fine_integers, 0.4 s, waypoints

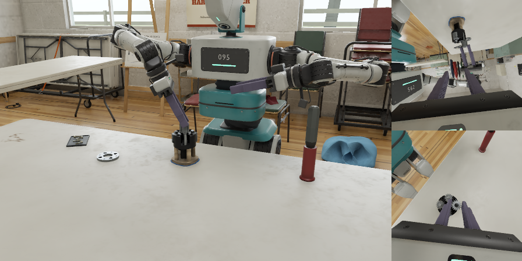R 468 -17 156, -19 39 -90, 90 44 0, 31. L 411 149 273, 0 -97 -26, 100 0 0, 50. Base. Camera 1467 507 515, -85 -41 -33, -43 90 -1
46769,-1700,15648,-14502,-23224,-3294,3132,41050,14868,27321,14000,14021,-10728,5009,0,0,0

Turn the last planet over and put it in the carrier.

46675,-1681,14996,-14500,-23224,-3297,0,41040,14867,27322,13996,13990,-10728,5009,-2,-3,-4
